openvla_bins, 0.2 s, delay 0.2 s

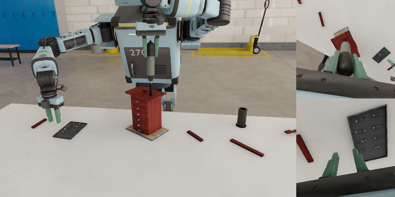R -447 102 1154, 4 92 38, 94 9 -32, 36. L 10 -178 960, 0 93 36, -99 6 -14, 32. Base. Camera 575, -4 -92 -38

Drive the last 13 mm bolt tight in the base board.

128 128 128 128 128 128 83 128 128 128 128 128 128 0 128 128 128
